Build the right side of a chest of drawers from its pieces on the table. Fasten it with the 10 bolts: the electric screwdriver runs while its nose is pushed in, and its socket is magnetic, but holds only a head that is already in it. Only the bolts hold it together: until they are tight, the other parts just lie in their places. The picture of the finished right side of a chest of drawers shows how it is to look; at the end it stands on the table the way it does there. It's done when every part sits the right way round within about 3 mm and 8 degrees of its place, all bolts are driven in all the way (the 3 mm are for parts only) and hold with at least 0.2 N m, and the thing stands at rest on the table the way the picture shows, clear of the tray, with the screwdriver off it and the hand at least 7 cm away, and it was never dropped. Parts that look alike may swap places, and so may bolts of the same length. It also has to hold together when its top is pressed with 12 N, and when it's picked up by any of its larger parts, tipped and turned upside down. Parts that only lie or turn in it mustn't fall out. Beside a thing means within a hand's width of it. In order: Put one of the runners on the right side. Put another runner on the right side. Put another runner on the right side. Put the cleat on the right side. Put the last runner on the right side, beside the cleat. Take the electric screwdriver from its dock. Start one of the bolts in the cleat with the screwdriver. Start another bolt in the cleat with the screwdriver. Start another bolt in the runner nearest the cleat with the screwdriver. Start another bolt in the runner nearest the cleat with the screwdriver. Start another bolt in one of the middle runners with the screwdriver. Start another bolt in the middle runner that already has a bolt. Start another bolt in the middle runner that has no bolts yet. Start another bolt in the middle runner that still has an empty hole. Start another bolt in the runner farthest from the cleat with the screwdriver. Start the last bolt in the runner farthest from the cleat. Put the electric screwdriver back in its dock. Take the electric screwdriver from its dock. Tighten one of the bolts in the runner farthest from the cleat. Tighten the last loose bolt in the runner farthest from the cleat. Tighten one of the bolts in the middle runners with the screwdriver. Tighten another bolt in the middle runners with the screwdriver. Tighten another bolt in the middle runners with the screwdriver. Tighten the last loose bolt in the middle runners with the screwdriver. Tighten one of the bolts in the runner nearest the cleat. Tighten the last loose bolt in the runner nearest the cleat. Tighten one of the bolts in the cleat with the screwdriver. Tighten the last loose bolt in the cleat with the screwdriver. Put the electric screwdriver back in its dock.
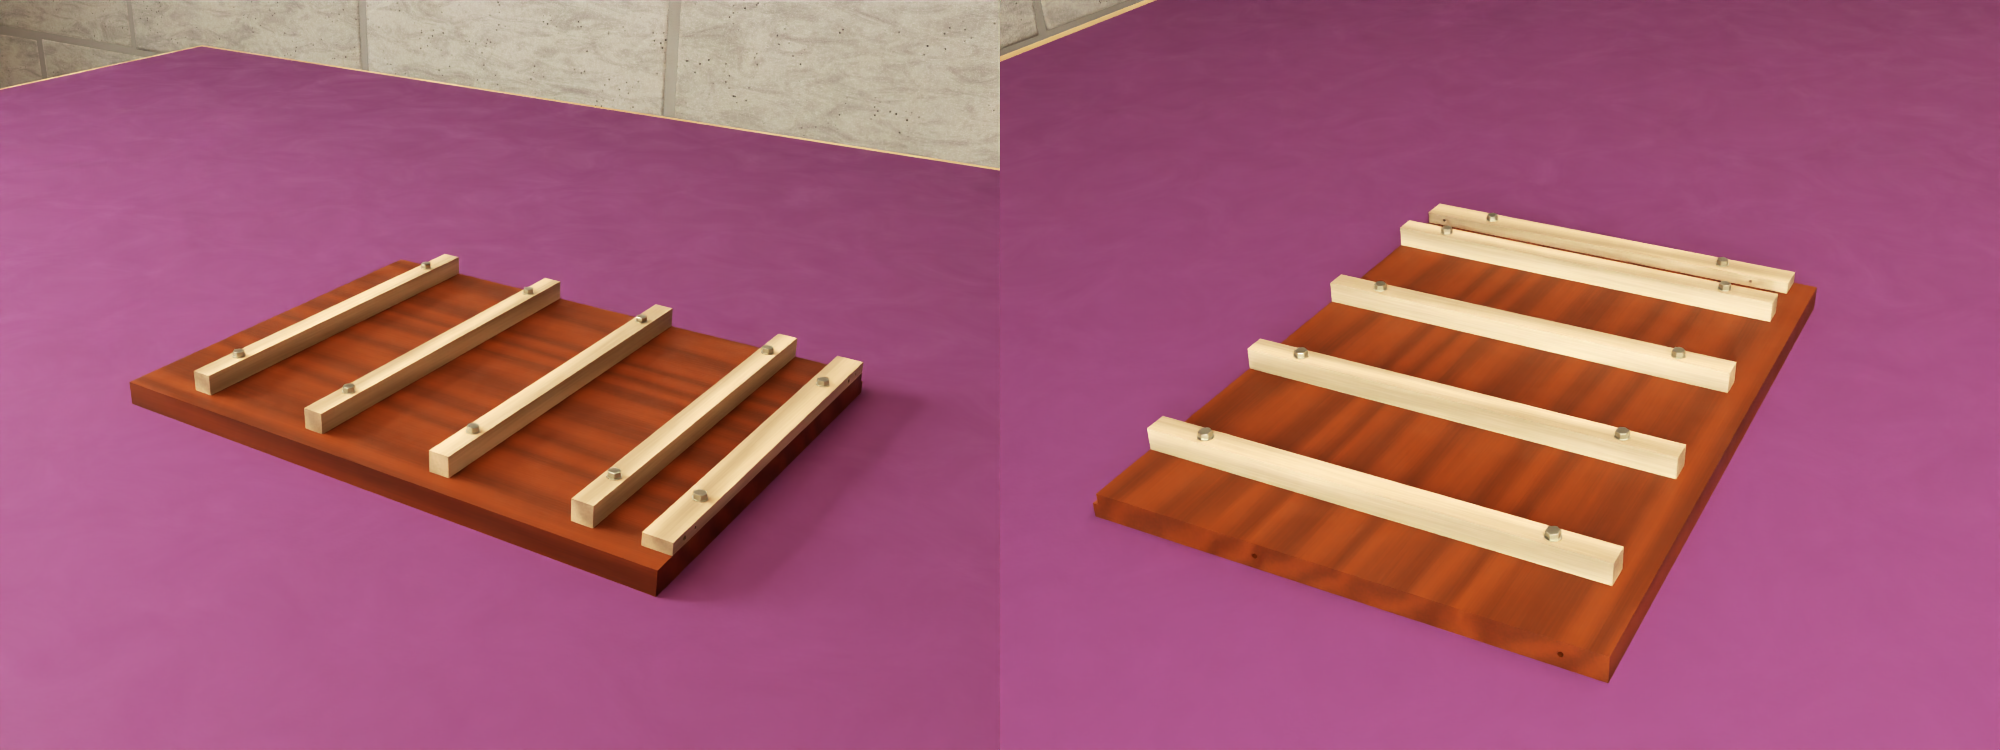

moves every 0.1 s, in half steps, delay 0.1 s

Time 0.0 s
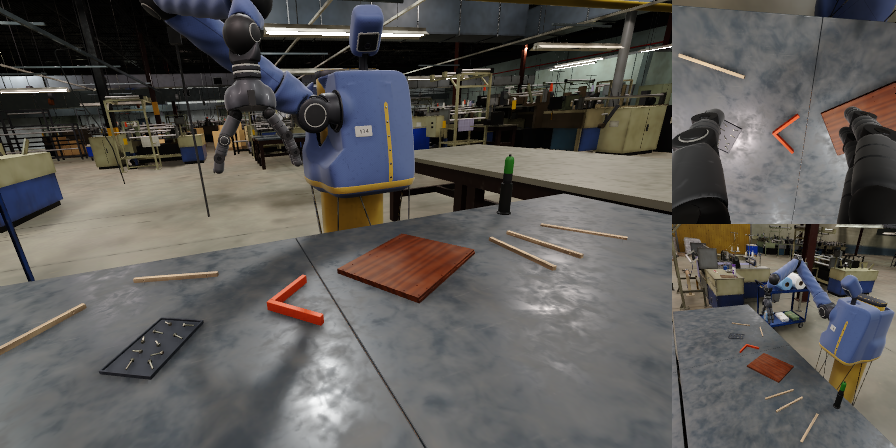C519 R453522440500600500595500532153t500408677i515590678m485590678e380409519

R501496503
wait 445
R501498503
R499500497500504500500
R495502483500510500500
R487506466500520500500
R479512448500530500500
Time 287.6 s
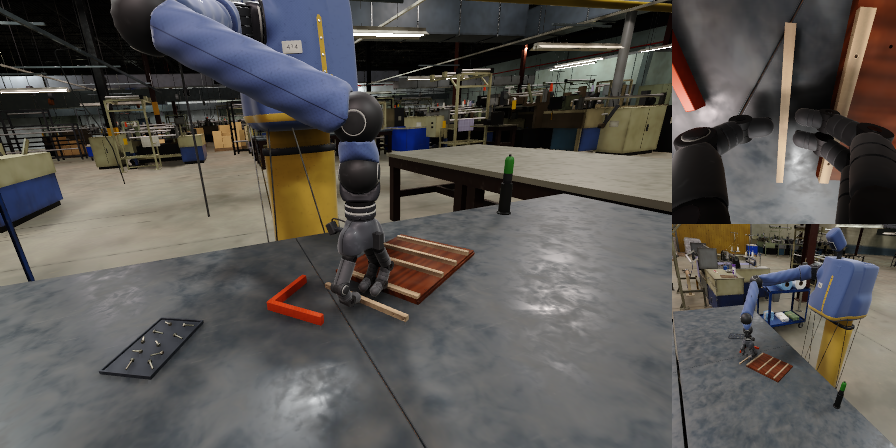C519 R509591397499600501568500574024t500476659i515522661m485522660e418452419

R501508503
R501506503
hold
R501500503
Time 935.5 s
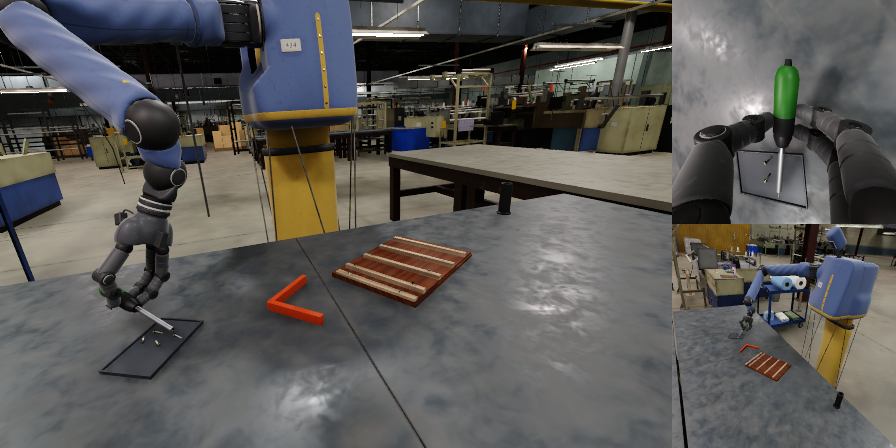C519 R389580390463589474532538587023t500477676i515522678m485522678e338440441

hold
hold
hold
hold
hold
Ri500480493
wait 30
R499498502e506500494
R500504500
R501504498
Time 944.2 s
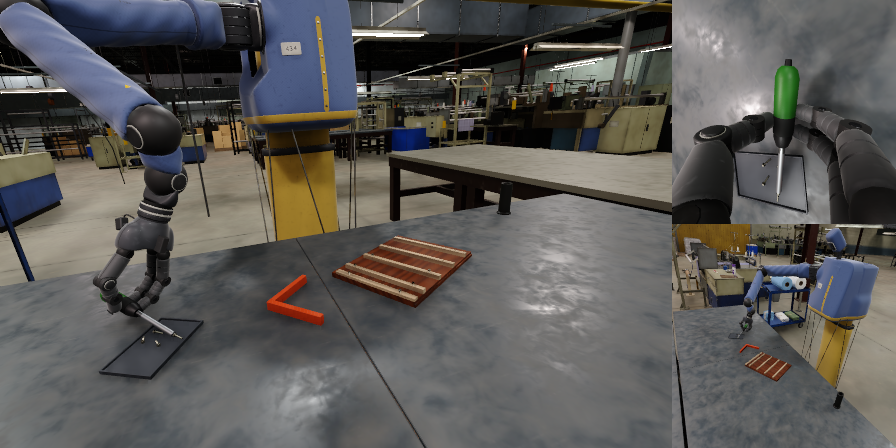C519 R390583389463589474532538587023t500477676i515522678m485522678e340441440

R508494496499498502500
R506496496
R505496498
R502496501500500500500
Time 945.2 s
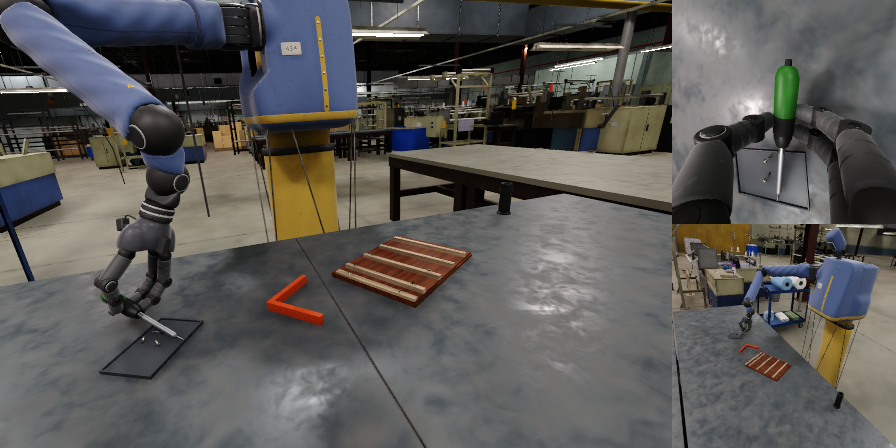C519 R391582388462589474531539587023t500477676i515522678m485522678e341441439

hold
hold
hold
Ri500479492
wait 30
R504496501
R506496500
hold
hold
hold
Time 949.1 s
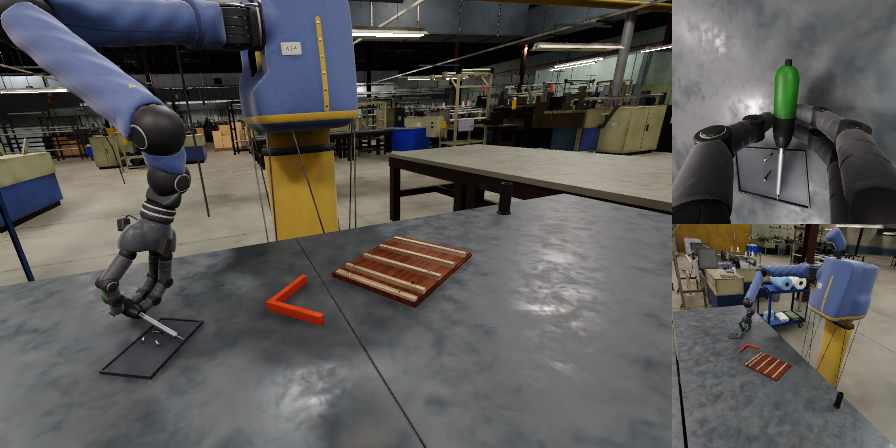C519 R392582387462589474531539587023t500477676i515522678m485522678e341441439

hold
hold
hold
hold
hold
hold
hold
hold
hold
hold
hold
hold
hold
hold
hold
hold
hold
hold
hold
hold
Rt500524490
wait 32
R501488504
R498478506
R503462510
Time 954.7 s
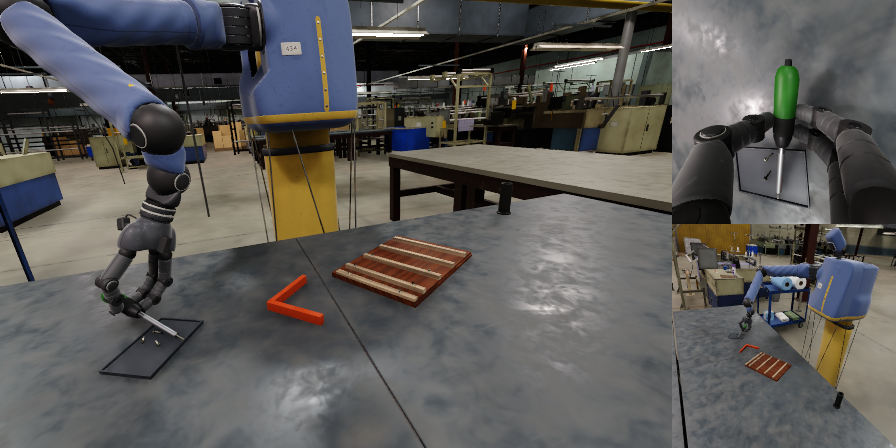C519 R392582388462589474531539587023t500477676i515522678m485522678e341441439

R516444514500502500500
R543434518498506495500
R568434523492512487500e513460488
R584440526489520479500e514454486
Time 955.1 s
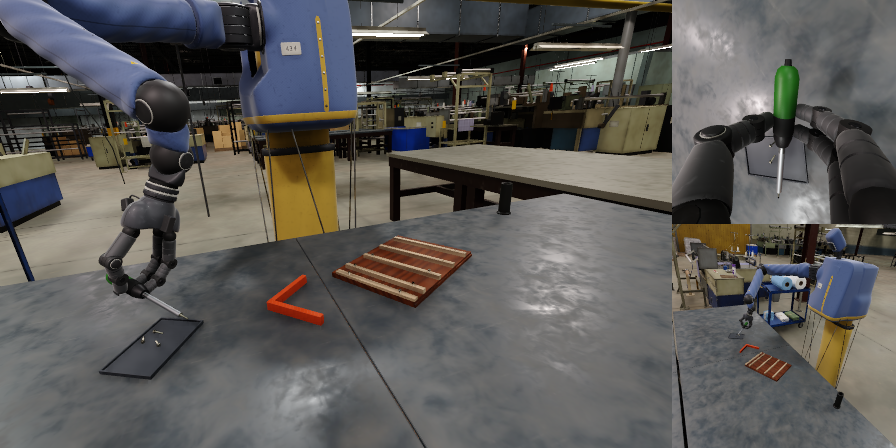C519 R399570391466590473536539585023t500477676i515522678m485522678e340435438

R590446528485528471500
R592456529485536460500e477490515
R592462527484542451500
R593466525484546445500e448520537
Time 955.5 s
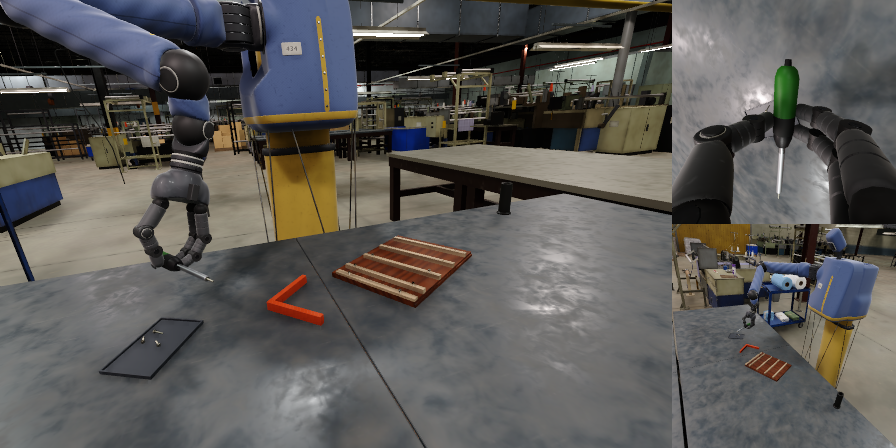C519 R416561396480593469560537571023t500477676i515522678m485522678e340431439

R593470525486548444500
R593468525491548442500
R592466523496548441500
R593472525500548441500
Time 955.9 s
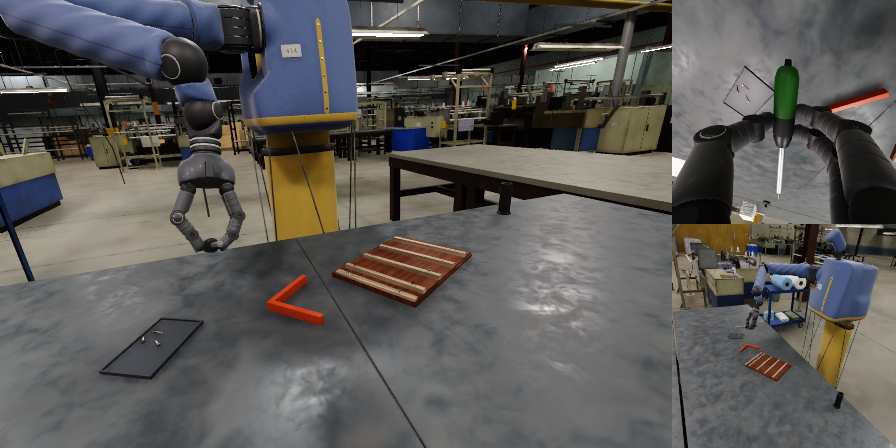C519 R435555400505593464590511542023t500477676i515522678m485522678e332434444

R594476528503546437500e458526540
R594476528508544437500
R591476524512544438500
R591478524516542438500
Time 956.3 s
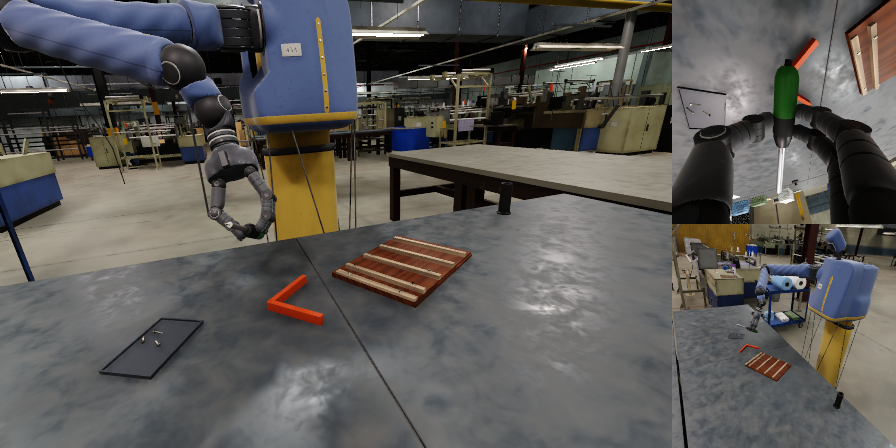C519 R458550406533586462594466505023t500477676i515522678m485522678e325441451

R592478523519540437500e476538532
R591476524523538436500
R590476526527536437500
R590480526529534438500
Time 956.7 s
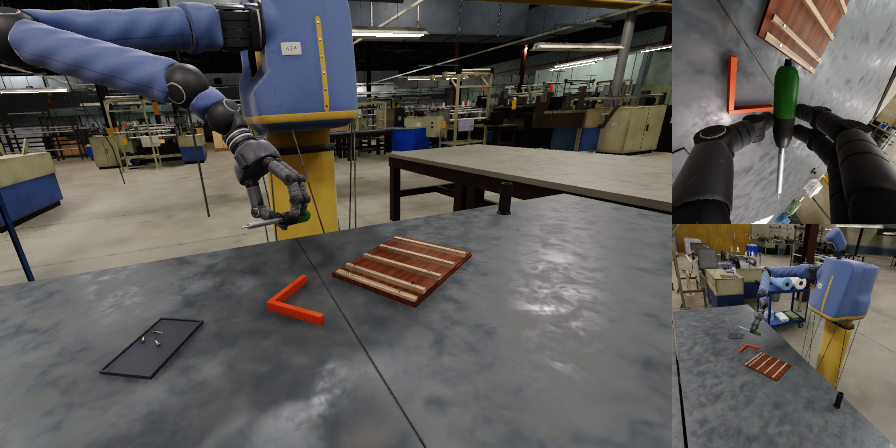C519 R477546410556574462569433472023t500477676i515522678m485522678e323449454

R596480524533532438500e504556512
R596482524537528439500
R595482526539524440500e519562505
R594484528541522438500
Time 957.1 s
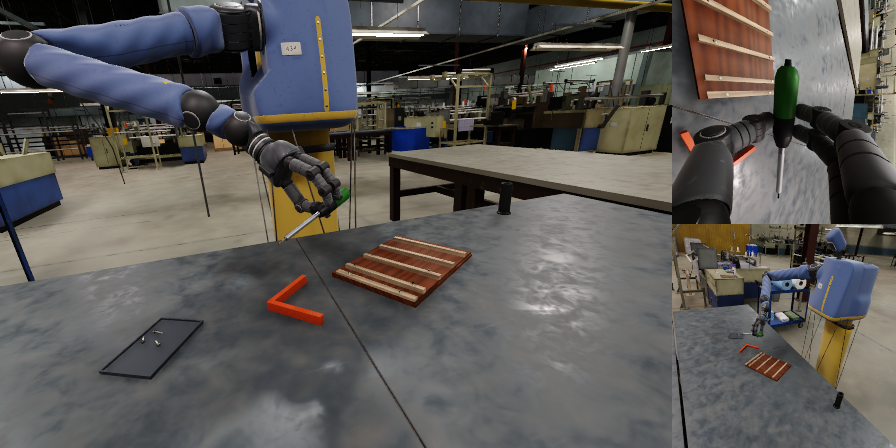C519 R497542415576555466529424441023t500477676i515522678m485522677e327461455

R593484525543520439500
R594486523546516442500e540578502
R594484521548512443500
R595484520550508444500m500481493e555582501
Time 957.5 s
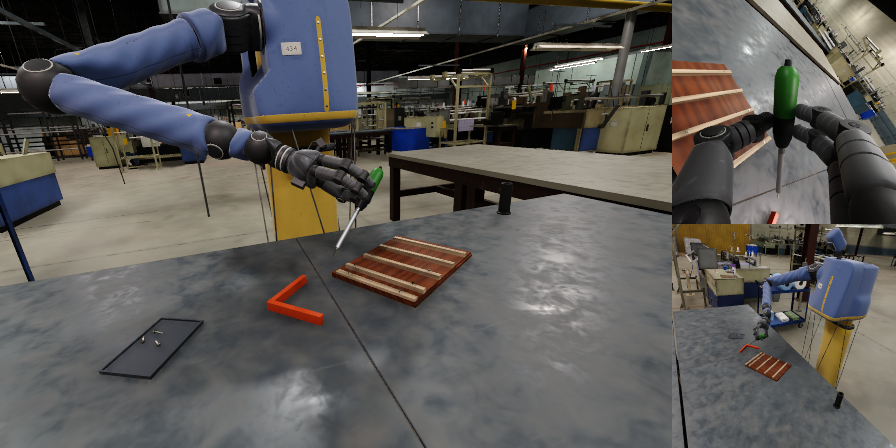C519 R514539419588536470497441420023t500477676i515522678m485522677e333473455

R598486523552504444500
R602488524550500450500
R607494528545498457500e584590503
R607502528536498466500
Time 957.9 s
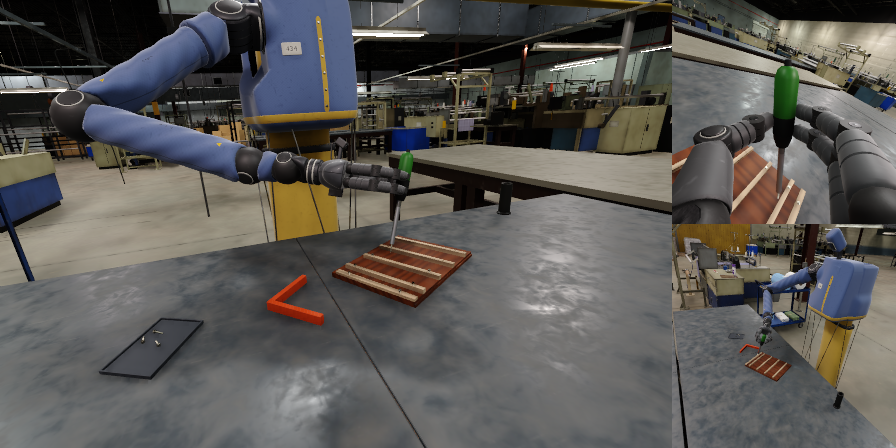C519 R535537424597512477480479404023t500477676i515522678m485522678e346490455

R599510525526498475500e587570502
R584518520516498485500
R569524516509500493500
R548530513503500497500
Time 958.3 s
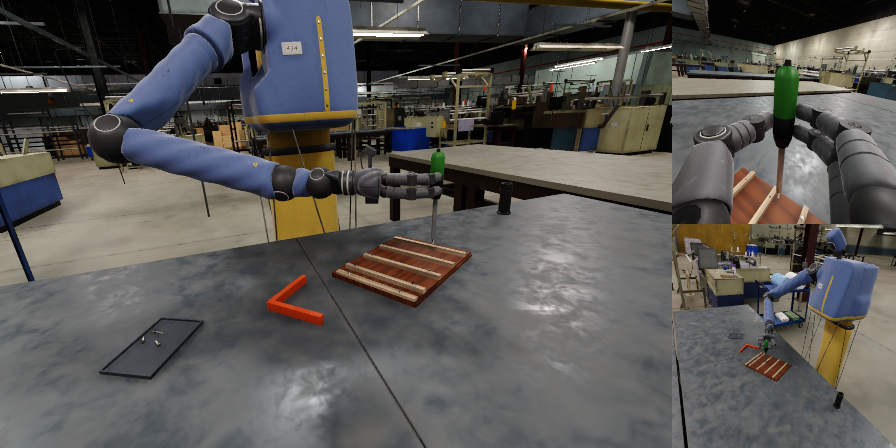C519 R554539428598501480480498402023t500477676i515522678m485522678e364505454

R527534508
R511530506e516514504
R504520506
R503508503
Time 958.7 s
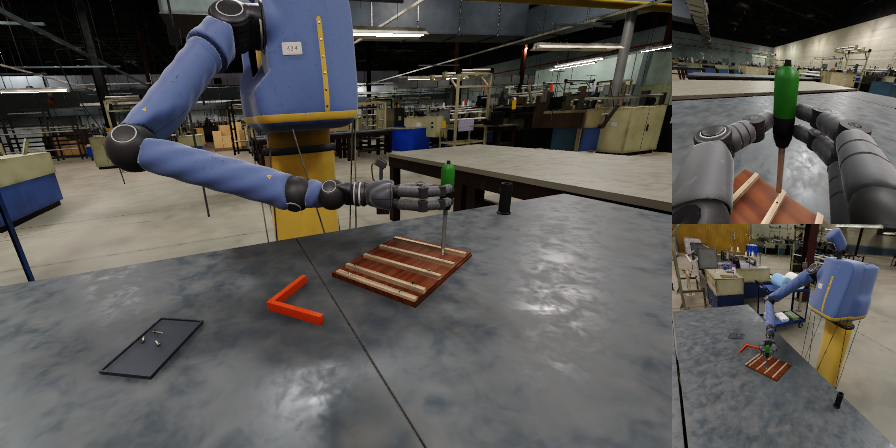C519 R559546430598500480480499402023t500477676i515522678m485522678e372511456

hold
hold
Ri500479491
hold
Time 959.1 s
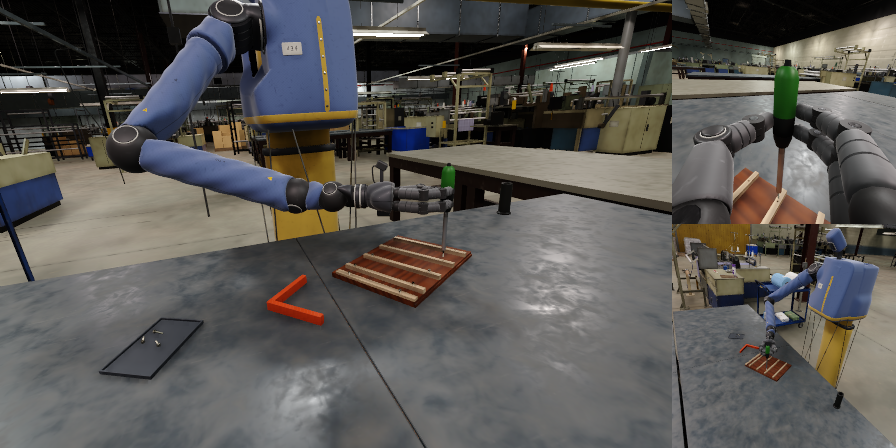C519 R559547430598500480480499402023t500477676i515522678m485522678e372511456

hold
hold
hold
hold
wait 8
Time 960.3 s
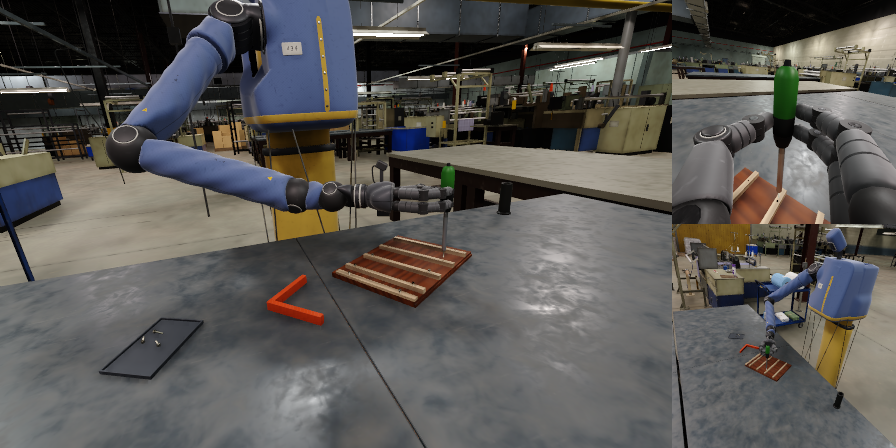C519 R559547430598500480480499402023t500477676i515522678m485522678e372511456

hold
hold
hold
hold
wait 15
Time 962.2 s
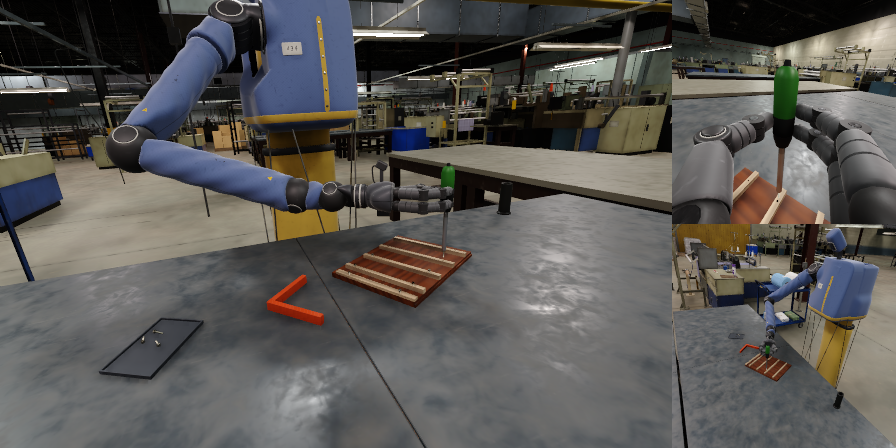C519 R559547430598500480480499402023t500477676i515522678m485522678e372511456

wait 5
R501500503
R501504504
R500508506
R501508504
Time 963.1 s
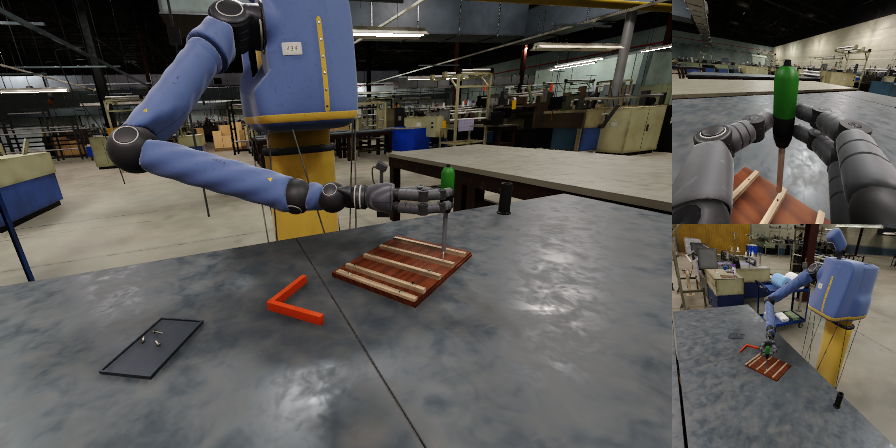C519 R559548430598500480480499402023t500477676i515522678m485522678e372512457

R501504504
R501500503
hold
R501498503
hold
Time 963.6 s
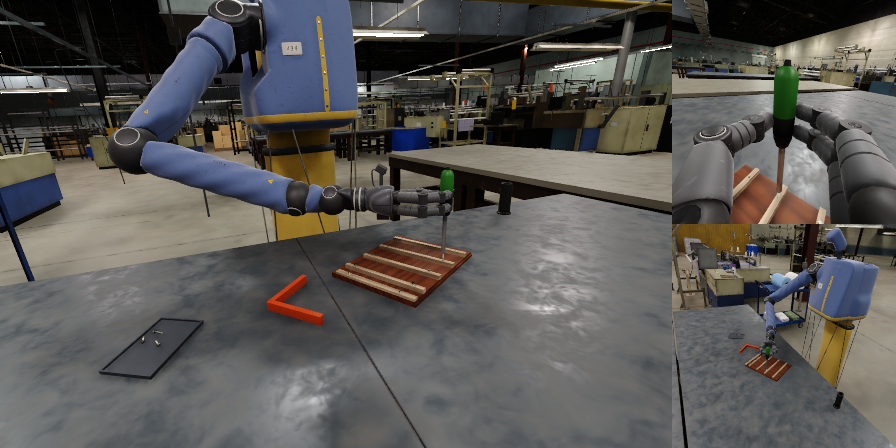C519 R559549430598500480480499402023t500477676i515522678m485522678e372512457

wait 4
Ri500479492
hold
hold
hold
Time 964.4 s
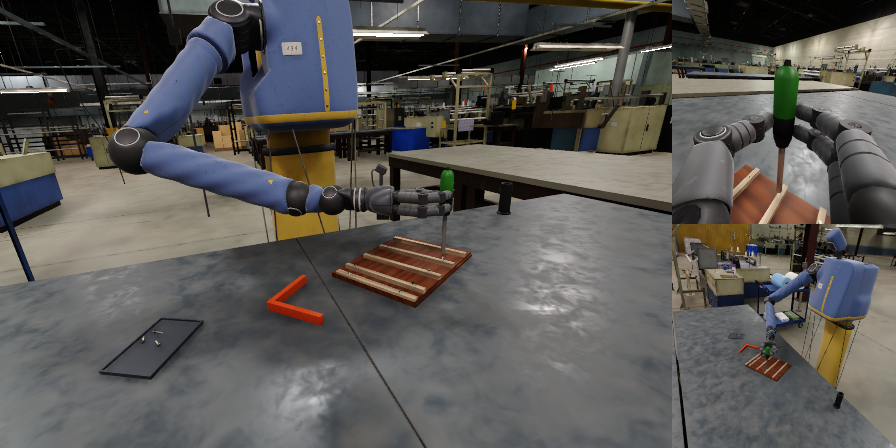C519 R559549430598500480480499402023t500477676i515522678m485522678e372513457

hold
hold
hold
hold
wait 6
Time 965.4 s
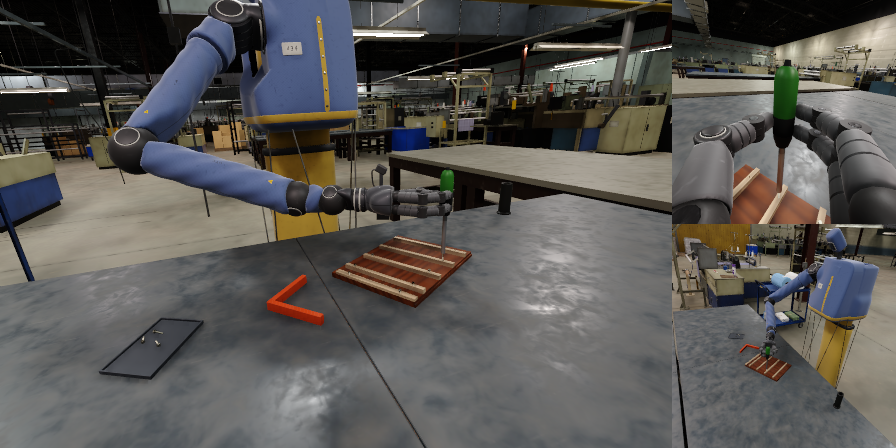C519 R559549430598500480480499402023t500477676i515522678m485522678e372513457

hold
hold
hold
hold
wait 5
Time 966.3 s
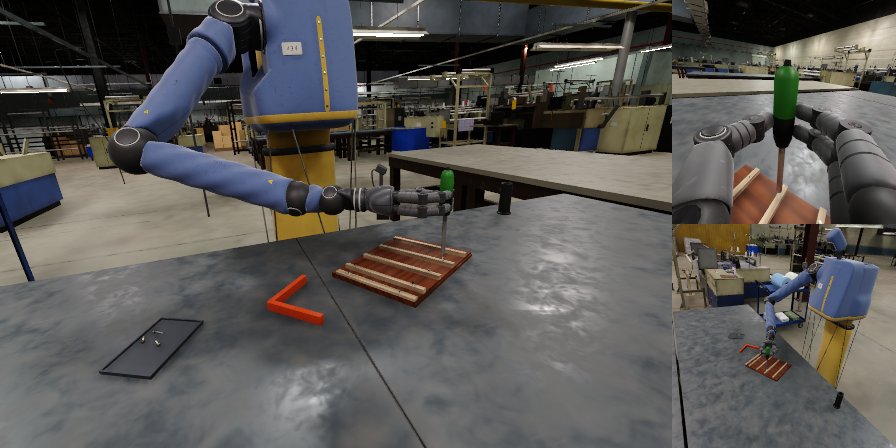C519 R559549430598500480480499402023t500477676i515522678m485522678e372513457

hold
hold
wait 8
R503496503
R504496501
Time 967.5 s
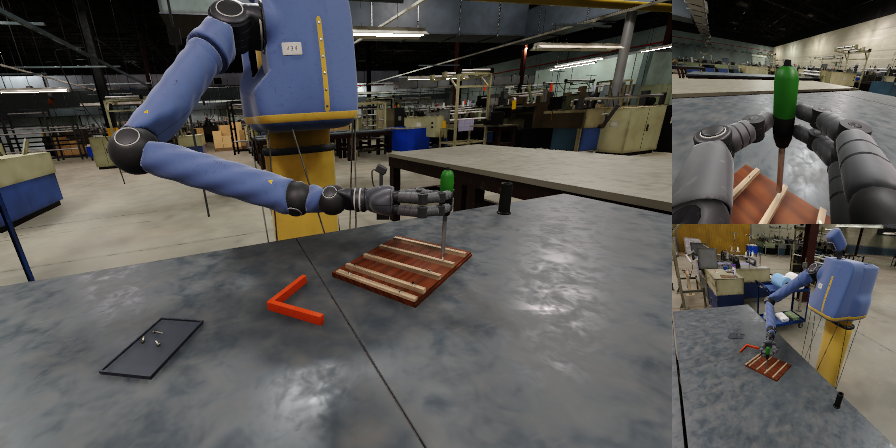C519 R559549430598500480480499402023t500477676i515522678m485522678e372513457

hold
hold
R501496503
hold
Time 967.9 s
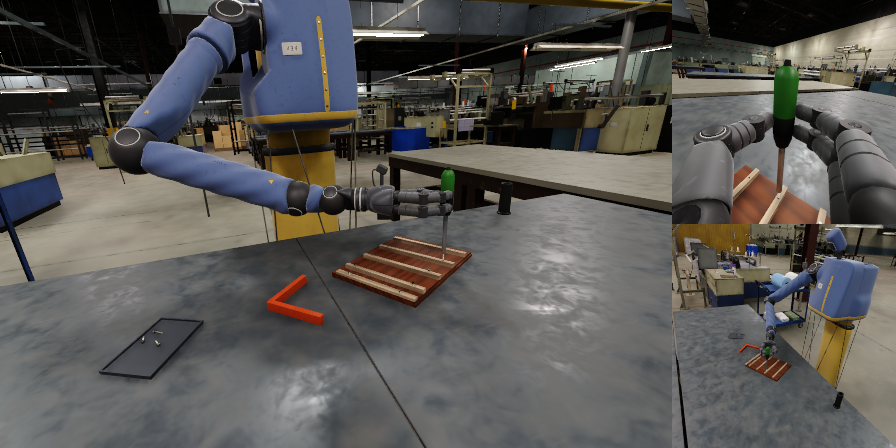C519 R559549430598500480480499402023t500477676i515522678m485522678e372513457

hold
Rt500525489
hold
hold
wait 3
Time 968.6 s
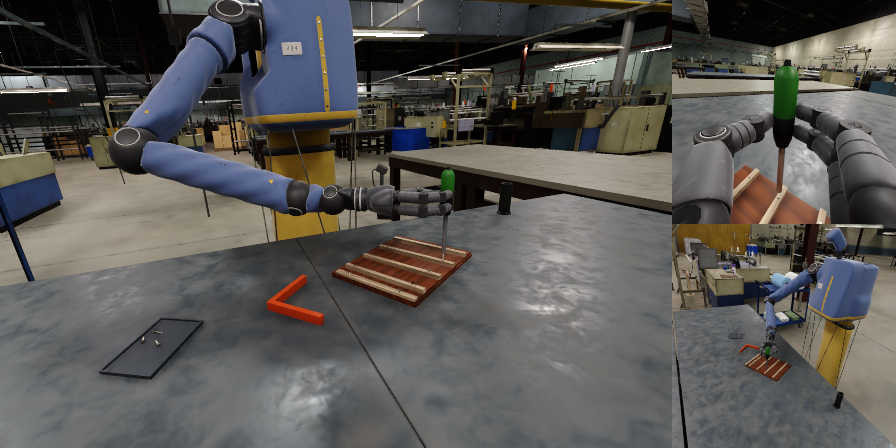C519 R559549430598500480480499402023t500477676i515522678m485522678e372513457

hold
hold
hold
hold
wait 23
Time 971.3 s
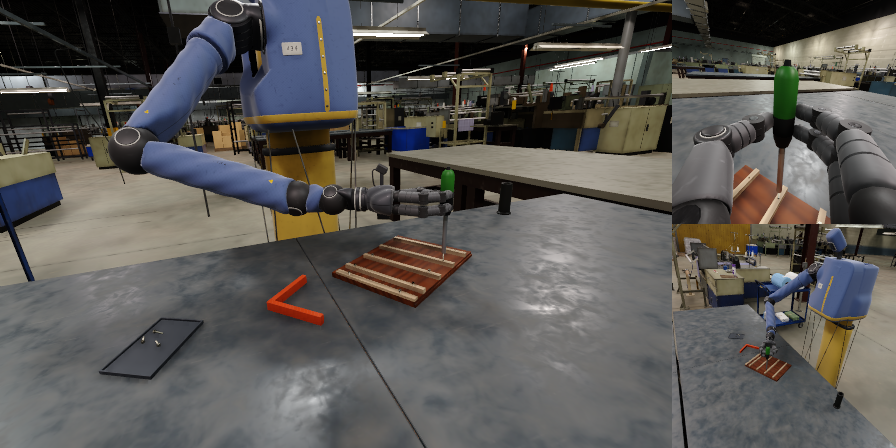C519 R559549430598500480480499402023t500477676i515522678m485522678e372513457

hold
hold
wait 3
R501502503
R501504503
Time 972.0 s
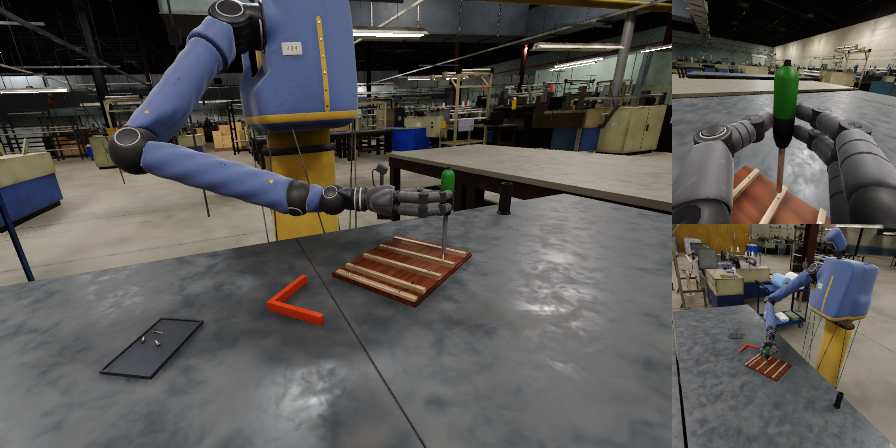C519 R559549430598500480480499402023t500477676i515522678m485522678e372513457

R501504503
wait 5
R501498503
hold
hold
hold
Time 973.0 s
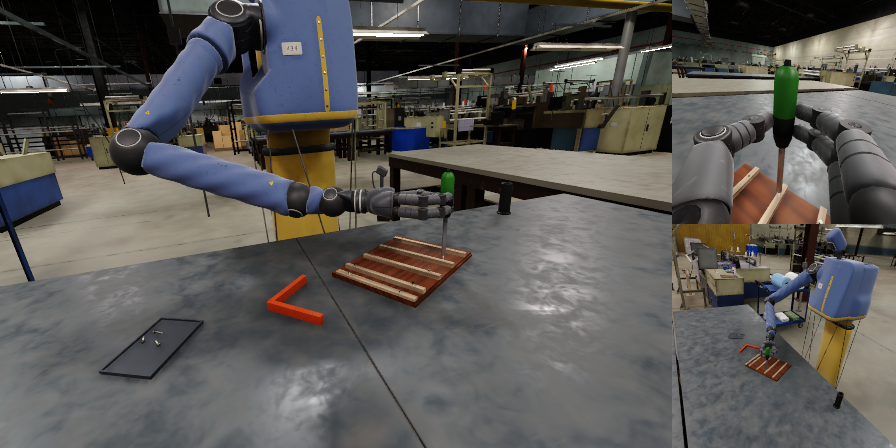C519 R559550430598500480480499402023t500477676i515522678m485522678e372513457

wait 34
R503502503
R503506503
R503508503
R501506503
R501504503e503498499
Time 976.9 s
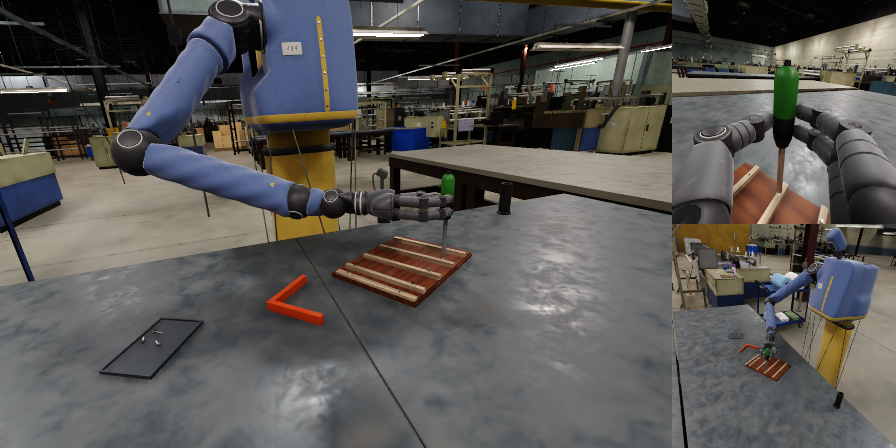C519 R560552430598500480480499402023t500477676i515522678m485522678e373514458

R501502503
hold
hold
hold
